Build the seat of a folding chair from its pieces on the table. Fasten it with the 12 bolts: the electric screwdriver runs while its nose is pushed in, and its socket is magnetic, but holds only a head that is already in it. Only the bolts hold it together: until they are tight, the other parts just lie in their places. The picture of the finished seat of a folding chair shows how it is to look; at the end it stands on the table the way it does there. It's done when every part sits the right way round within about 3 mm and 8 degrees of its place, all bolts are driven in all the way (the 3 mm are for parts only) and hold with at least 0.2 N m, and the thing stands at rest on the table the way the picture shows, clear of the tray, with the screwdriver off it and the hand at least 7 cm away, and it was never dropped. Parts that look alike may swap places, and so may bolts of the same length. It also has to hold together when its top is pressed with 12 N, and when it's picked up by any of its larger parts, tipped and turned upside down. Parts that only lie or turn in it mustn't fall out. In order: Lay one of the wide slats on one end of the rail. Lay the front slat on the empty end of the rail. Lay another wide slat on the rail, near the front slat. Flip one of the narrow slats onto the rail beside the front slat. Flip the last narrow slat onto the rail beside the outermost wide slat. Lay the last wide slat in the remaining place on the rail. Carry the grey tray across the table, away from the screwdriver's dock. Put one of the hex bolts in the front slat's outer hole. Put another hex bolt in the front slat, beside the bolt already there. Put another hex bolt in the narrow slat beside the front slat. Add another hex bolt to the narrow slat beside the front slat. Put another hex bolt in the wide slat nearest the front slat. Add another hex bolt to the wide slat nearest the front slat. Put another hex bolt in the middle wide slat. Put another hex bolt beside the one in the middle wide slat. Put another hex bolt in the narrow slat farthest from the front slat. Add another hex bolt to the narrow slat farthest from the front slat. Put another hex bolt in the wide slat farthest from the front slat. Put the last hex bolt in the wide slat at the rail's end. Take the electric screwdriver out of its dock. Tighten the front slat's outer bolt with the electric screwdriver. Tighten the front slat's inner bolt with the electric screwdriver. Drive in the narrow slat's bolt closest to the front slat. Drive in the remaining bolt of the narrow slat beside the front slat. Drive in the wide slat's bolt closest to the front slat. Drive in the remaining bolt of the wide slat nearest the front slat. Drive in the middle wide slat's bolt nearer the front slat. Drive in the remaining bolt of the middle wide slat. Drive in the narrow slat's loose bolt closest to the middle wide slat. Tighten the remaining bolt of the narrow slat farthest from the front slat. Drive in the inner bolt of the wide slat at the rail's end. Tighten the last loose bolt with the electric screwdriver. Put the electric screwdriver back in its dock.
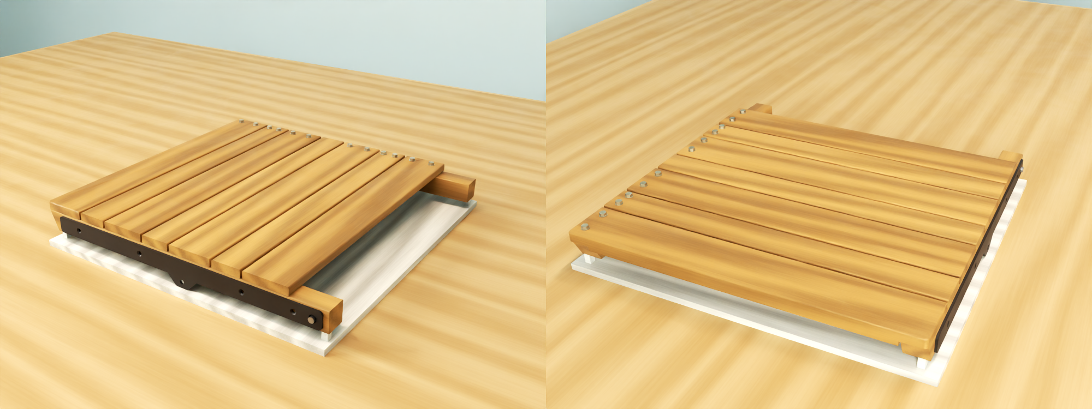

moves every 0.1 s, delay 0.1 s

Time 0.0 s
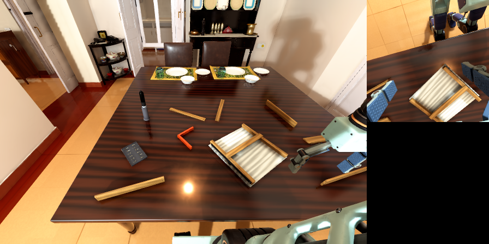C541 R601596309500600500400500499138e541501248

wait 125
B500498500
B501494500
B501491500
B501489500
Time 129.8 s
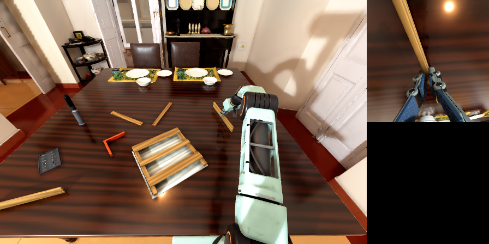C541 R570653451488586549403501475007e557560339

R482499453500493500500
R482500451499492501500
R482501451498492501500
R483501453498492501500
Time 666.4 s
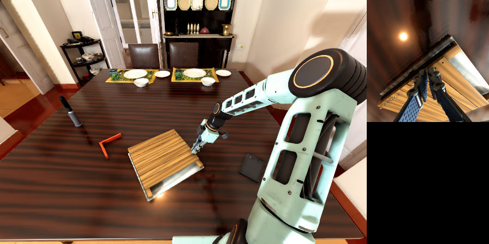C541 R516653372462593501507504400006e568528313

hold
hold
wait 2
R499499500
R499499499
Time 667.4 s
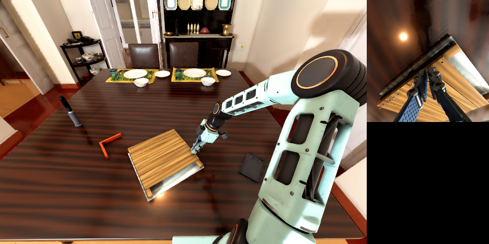C541 R515653372463593501507504400006e569529313

R500502501
hold
R499501501
R499501500
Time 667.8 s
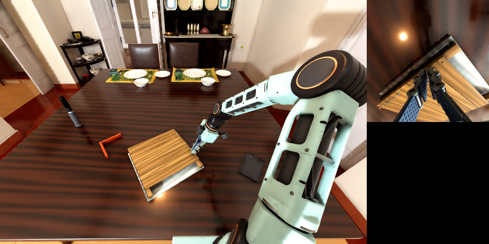C541 R515653372462593500508503400006e569529313

hold
R500501499
hold
R501501499
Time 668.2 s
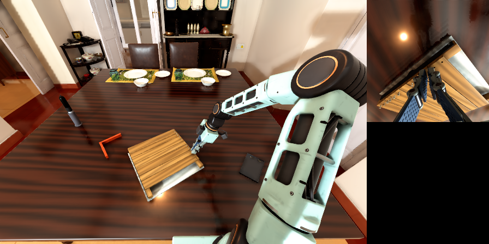C541 R515653372462593501507504400006e569529313

hold
R501501500
R501501501
hold
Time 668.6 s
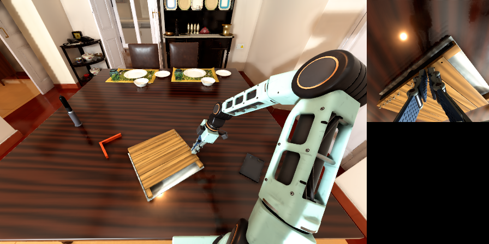C541 R515653372462593500507503400006e569529313

R500501502
R500501501
hold
R500501500
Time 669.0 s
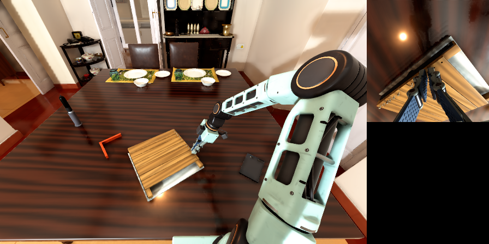C541 R515653372462593500508503400006e569529313

hold
hold
hold
Re503503501
hold
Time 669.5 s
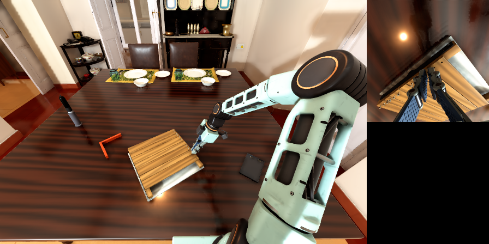C541 R515653372462593501507504400006e569529313

hold
hold
hold
R500499500
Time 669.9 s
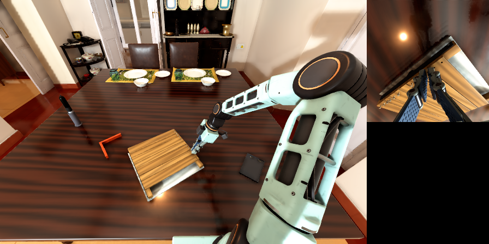C541 R515653372462593500507503400006e570530313

R500499501
R500499503
R500501503
hold
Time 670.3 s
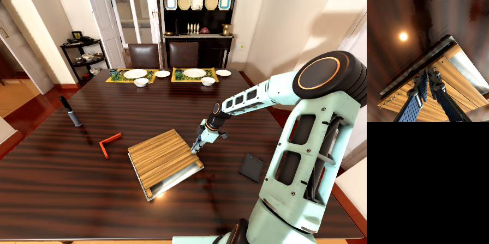C541 R515653372463593500507504400006e570529313

R499502500
hold
hold
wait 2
R498501499
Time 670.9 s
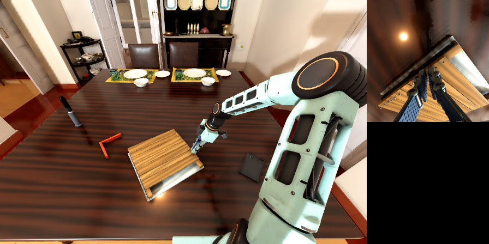C541 R515653372462593501507504400006e570530313

R499501499
R500501498
hold
R501501500
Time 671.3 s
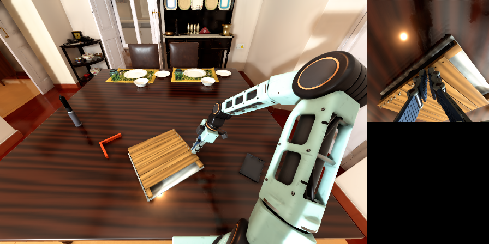C541 R515653372462593501507504400006e570530313

hold
R501501501
hold
R500501502
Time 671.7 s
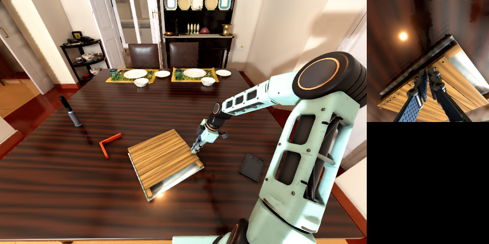C541 R515653372462593500507503400006e570530313

hold
R500501501
R500501499
hold
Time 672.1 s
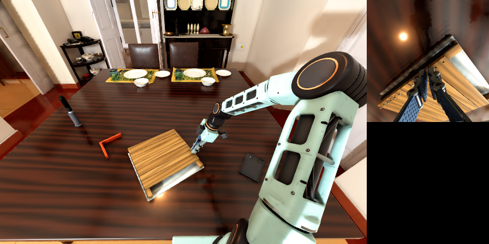C541 R515653372462593501507504400006e570530313

hold
hold
hold
hold
hold
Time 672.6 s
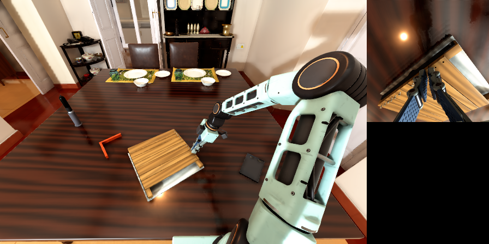C541 R515653372462593501507504400006e570530313

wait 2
R500500500
hold
R501499499
R502500498
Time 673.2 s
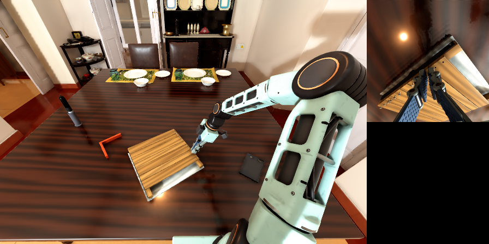C541 R515653372463593500507503400006e570530313

hold
R501501500
R500501501
R500501501
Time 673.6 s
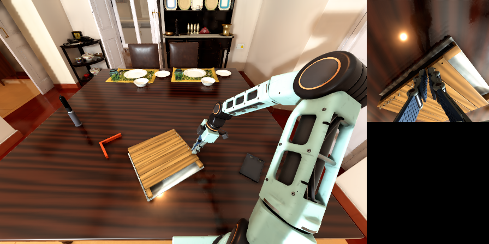C541 R516653372462593500507503400006e570530313

R500502501
R499502500
hold
R500500499
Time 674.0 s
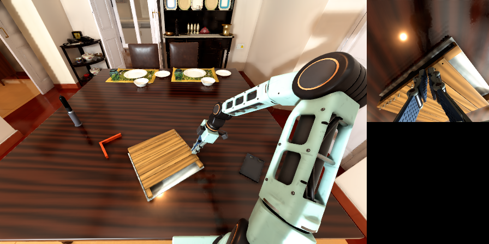C541 R515654372463593500507504400006e570530313

R500501499
R501501499
R501501499
R501501500
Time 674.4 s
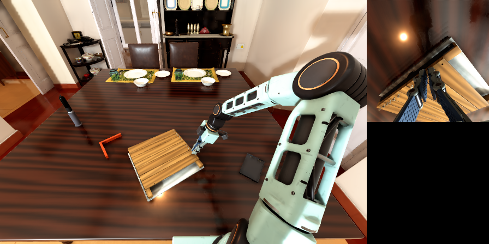C541 R516654371462593501507504400006e571530313

hold
R501501501
R501501501
R500502501
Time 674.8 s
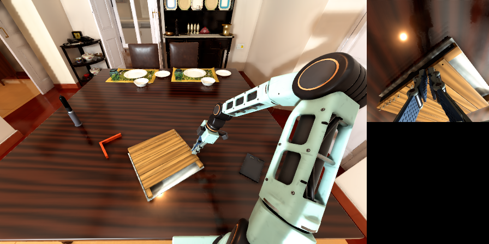C541 R516654372462593500508503400006e571530313

hold
R500501500
hold
hold
hold
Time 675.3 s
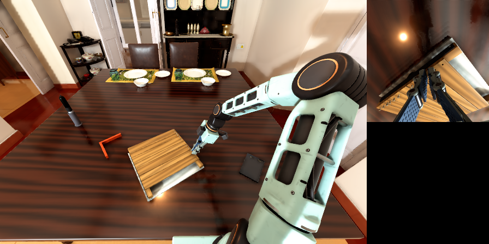C541 R516654372462593500507503400006e571530313

hold
Re504503500
hold
hold
hold
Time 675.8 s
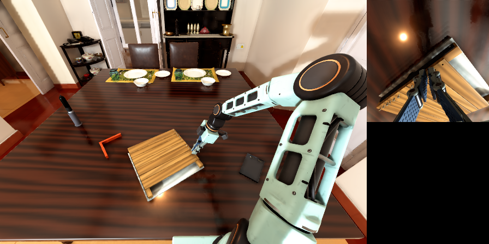C541 R516654372462593500508503400006e572531313

hold
R500500500500500500514
R500500500500500500504
R500499499
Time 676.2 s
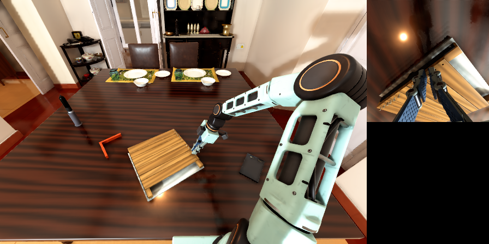C541 R516654372462593501507504400021e572531313

R500492499
R500481500
R500477500
R499479500
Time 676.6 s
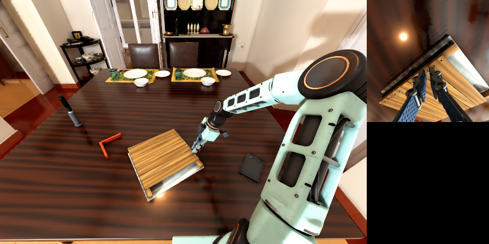C541 R516649372463593501507504400010e571529311

R500487500
hold
hold
hold
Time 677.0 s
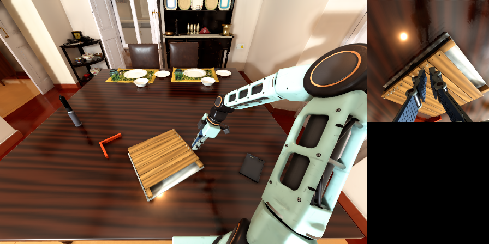C541 R516644372463593501507504400010e570526308

hold
hold
hold
hold
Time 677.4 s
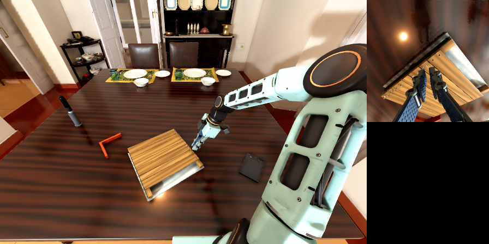C541 R516644372462593500508503400010e571526308

hold
hold
hold
hold
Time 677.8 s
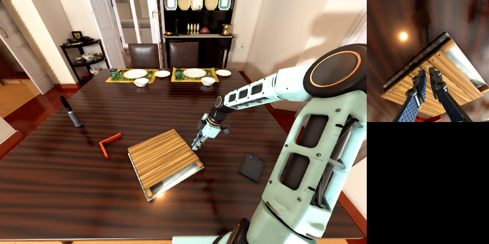C541 R516644372462593500508503400010e571526308

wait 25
R500499500
R502494501499501498500
R507491501498501496500
R516496501496503491500
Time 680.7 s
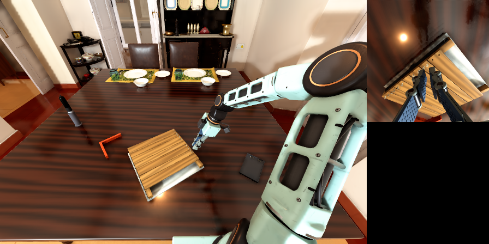C541 R517642372465594499507502400010e569524307

R526503502493505485500
R534507504490507480500
R540508505489508476500
R544509505490509473500
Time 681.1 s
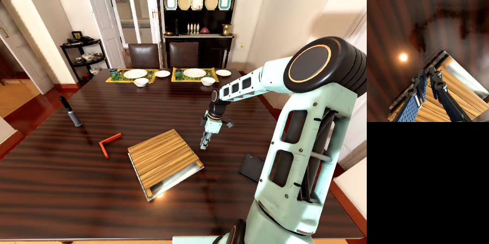C541 R531645373491599489496488401010e558524313

R544509505491509472500
R545509505492509472500
R546509505493509471500
R545509504494509471500
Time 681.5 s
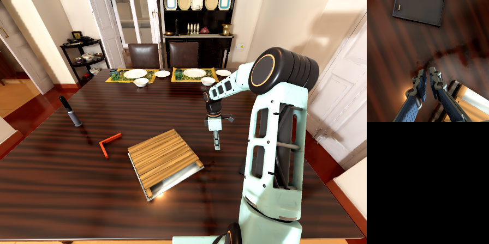C541 R550648375528593476476482405010e547531324

R544509504494508471500
R544509505495507470500
R543508505496506470500
R540507504497505472500
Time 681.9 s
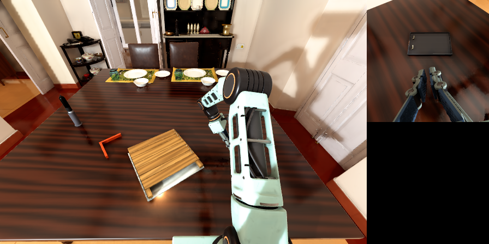C541 R567652377556575465461487409010e539542333

R537509504498504475500
R528514503499502481500e492537516
R519519502499501487500
R510519501500500493500
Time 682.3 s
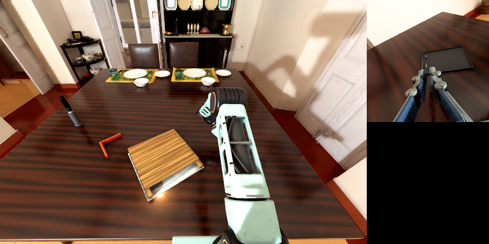C541 R581657379575552459453499412010e533562343

R504517501
R501509500
hold
hold
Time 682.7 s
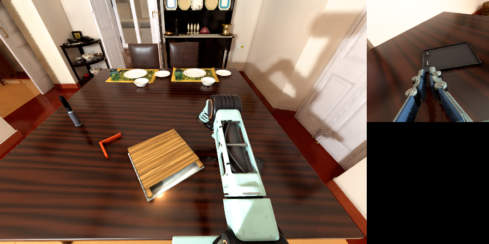C541 R582662379577550460453500412010e533566344

hold
hold
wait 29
R506501496
R515501492
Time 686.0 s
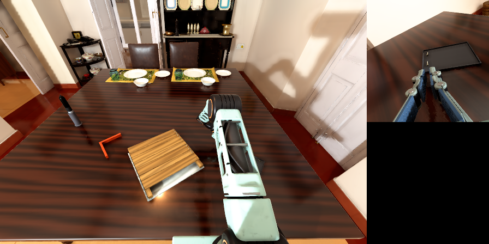C541 R582662379577550460453500412010e533566344

R521500489
R521501489500501500500
R518502490
R512503494
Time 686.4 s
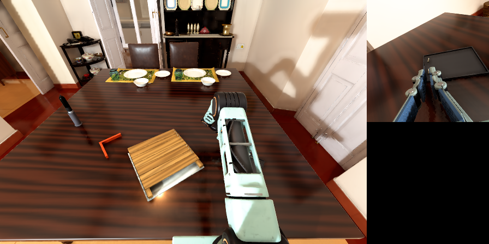C541 R591663374576550459453500412010e537563343

R505503497
R502503499
hold
R500502500
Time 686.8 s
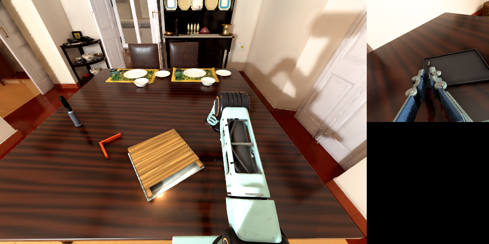C541 R593664373576550459453500412010e538563343

hold
hold
hold
hold
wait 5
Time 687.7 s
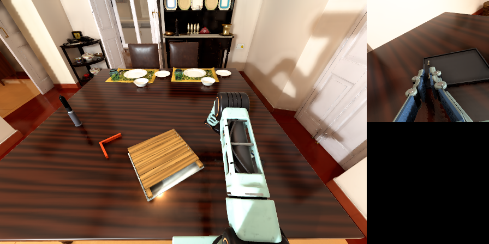C541 R593664373576550459453500412010e538564343

hold
R500500500500498500500
R500500499500495500500
R499500497500493500500
R498500497500492500500
R498500497500491500500
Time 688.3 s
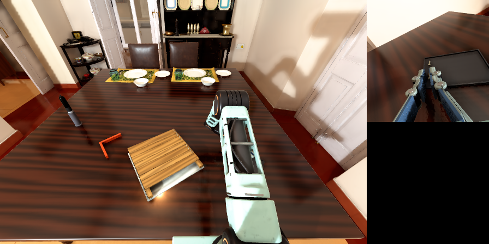C541 R593664372579550465459500409010e535560342

R499499497500491500500
R499500497500493500500
R499501499
R499503500
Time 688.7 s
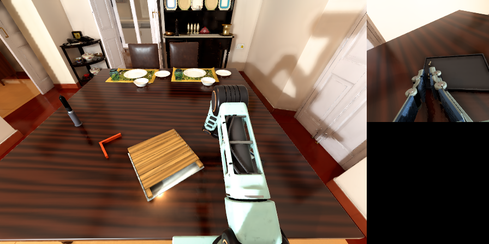C541 R593664371583550474470501405010e533556340

R500503500
R500503499
hold
hold
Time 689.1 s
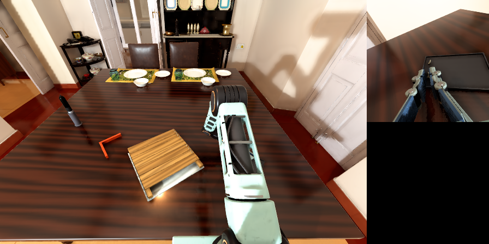C541 R592665371583550474470501405010e533557341

R500500500499500500495
R500500500499500500495
R500501500500500500494
hold
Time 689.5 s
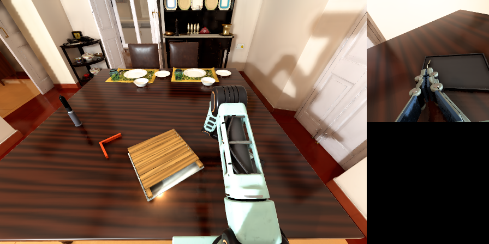C541 R592665371583550474470500405000e533557341

hold
R500498501
hold
R500500500
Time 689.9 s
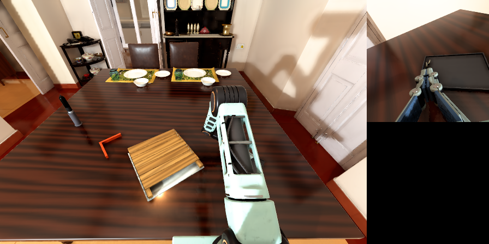C541 R592665371583550474470500405000e533557341

hold
hold
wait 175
R501499500
R502494499
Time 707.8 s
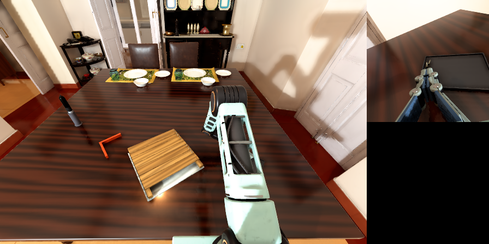C541 R592665371583550474470500405000e533557341

R500500500
hold
hold
R500500500
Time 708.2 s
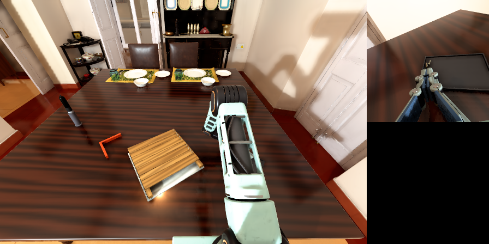C541 R592665371583550474470500405000e533557341

hold
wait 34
R500499500
R501495500
R504491499
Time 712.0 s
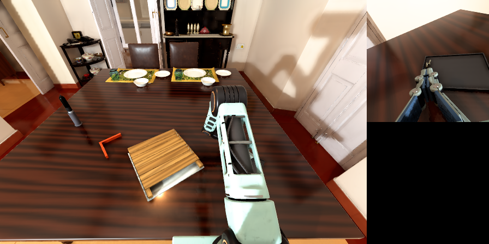C541 R592665371583550474470500405000e533556340

R510492497
R515496496
R518499495
R517500495
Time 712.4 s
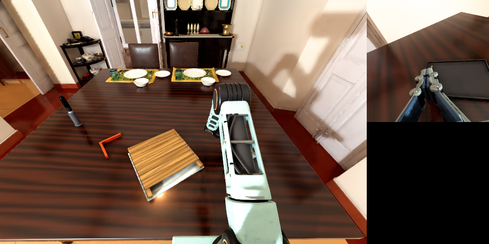C541 R597662370583550474470500405000e536554339

R512503497
R506505498
hold
R500502500
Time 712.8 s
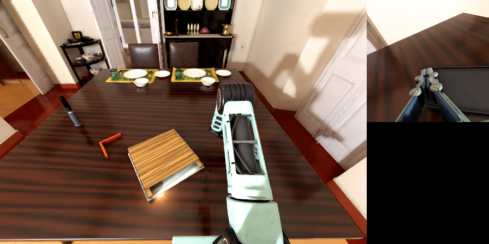C541 R602664369583550474470500405000e537555340

hold
hold
hold
hold
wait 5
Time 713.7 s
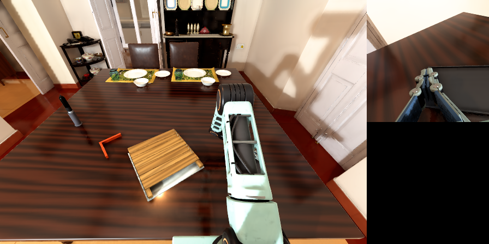C541 R602664369583550474470500405000e537555340

R498500501
R496500502
R495500502
R495500502
R495500502
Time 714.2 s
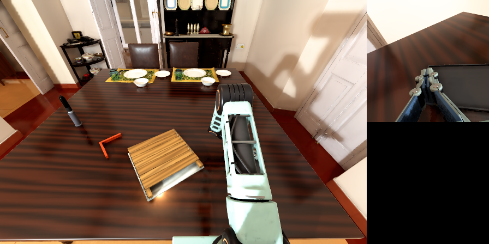C541 R600664369583550474470500405000e536555340

R494501501
R494500500
R495500500
R495500501
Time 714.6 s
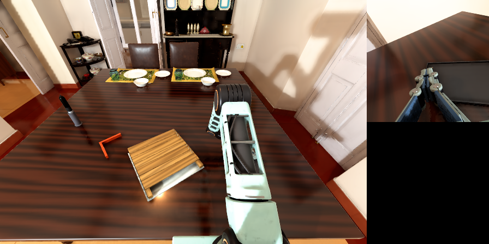C541 R598664370583550474470500405000e535555340

R494500500
R494500500
R495499500
R497496500
